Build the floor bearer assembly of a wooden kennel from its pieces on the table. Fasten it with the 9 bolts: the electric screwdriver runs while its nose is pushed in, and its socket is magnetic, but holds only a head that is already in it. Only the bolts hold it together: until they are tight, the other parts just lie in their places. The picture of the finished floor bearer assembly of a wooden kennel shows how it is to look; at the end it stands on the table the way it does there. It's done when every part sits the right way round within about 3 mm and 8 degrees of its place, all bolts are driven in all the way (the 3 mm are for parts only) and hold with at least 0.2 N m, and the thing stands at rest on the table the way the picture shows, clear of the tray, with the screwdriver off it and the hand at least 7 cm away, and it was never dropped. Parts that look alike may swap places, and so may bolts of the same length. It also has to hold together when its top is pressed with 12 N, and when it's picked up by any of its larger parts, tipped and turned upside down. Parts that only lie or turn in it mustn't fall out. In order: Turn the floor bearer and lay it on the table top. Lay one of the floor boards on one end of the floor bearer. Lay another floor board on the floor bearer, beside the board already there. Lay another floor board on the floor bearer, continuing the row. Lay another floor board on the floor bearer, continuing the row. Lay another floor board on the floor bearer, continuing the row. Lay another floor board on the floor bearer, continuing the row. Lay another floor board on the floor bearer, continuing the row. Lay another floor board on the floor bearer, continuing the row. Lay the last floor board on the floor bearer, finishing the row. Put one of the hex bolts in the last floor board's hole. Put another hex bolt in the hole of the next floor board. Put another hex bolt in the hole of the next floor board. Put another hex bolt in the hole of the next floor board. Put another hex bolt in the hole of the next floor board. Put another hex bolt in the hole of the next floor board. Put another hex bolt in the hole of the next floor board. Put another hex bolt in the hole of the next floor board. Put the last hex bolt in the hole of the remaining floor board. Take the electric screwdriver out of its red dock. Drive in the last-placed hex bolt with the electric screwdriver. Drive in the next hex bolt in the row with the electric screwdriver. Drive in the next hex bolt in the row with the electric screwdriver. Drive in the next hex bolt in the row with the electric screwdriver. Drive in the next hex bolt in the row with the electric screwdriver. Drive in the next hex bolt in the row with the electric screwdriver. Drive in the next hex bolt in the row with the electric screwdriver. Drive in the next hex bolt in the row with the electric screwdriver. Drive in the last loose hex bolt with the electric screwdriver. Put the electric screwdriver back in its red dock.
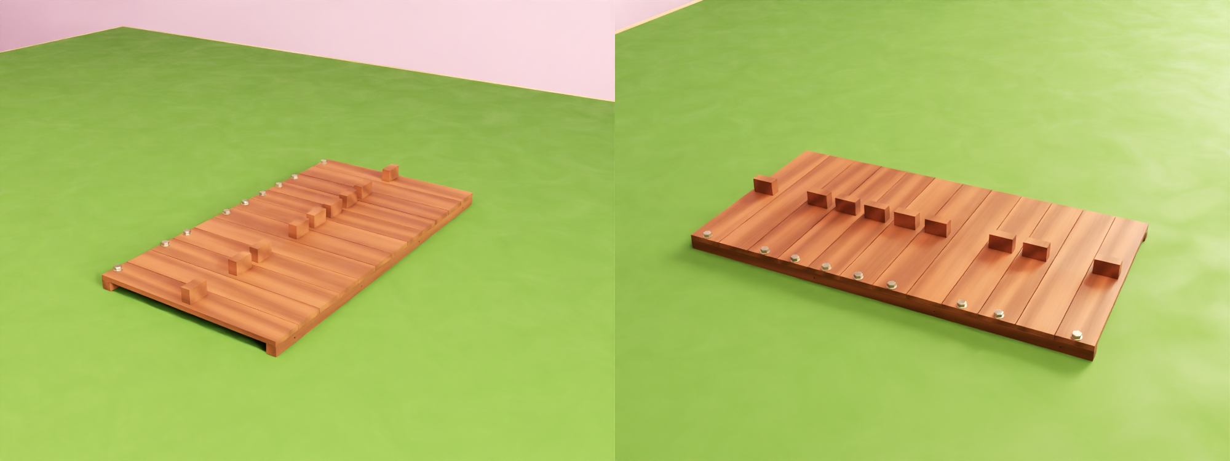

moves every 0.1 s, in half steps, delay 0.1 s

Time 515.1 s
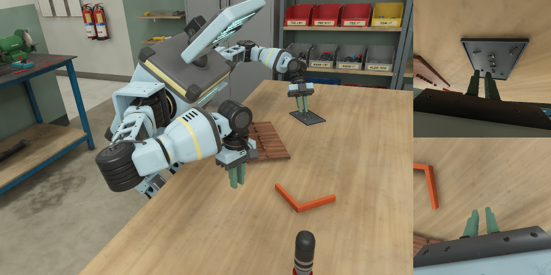C528 R511642451500600500422500438017e440603423 L600660602502579438600500504013e545606690

L502510472500502500500
L503512471
L503512476500502500500
L501514488
L500514496
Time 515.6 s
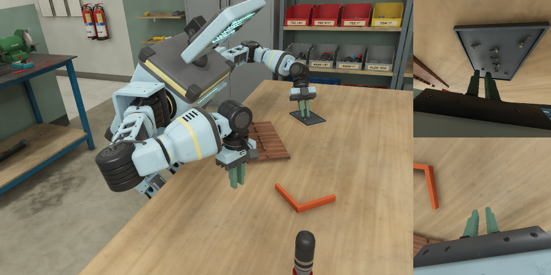C528 R511642451500600500422500438017e440603423 L600662595501579438600501503013e549607687

L500512500
L500508500
hold
hold
L500506500500500500487
hold
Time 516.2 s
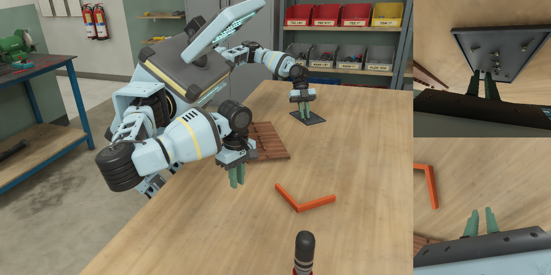C528 R511642451500600500422500438017e440602423 L600664595501579438600500503013e550607686

hold
hold
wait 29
L501492502
L498474501
L498456496504508498500
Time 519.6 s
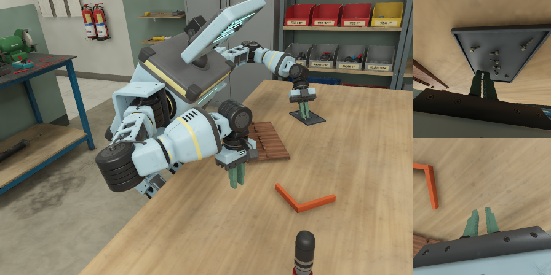C528 R511642451500600500422500438017e440603423 L600664595501579438600500503006e550607687

L495446491506520499500e520484486
L489458479513544498500
L483476466521568496500
L479490459523582493500e577480423
Re502508499 L479492459523584488500
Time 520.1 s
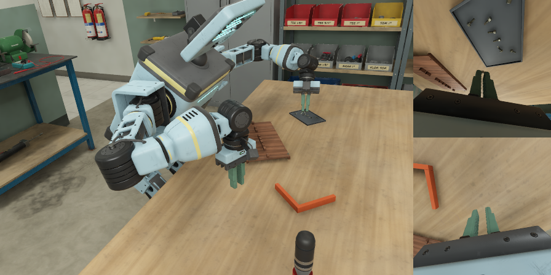C528 R511642451500600500422500438017e440602424 L598653590482585451594499465006e558604680

L477494460521584485500e564476418
L476496461519584484500
L479486459514584479500
L476496461511584478500e535480428
Re502502499 L476496461508584476500
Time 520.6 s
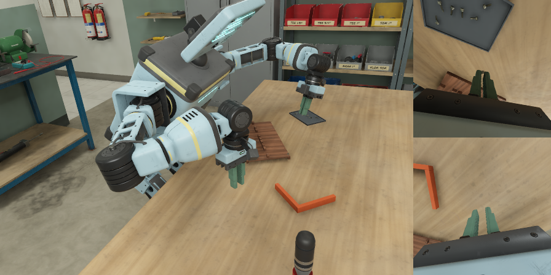C528 R511642451500600500422500438017e440603423 L592651579472595487541499409006e574598658

L475498459503584474500e521482444
Re502506499 L476498461501584475500
L476490458494584476500e510480463
L474500462493584477500
L476494461486584478500
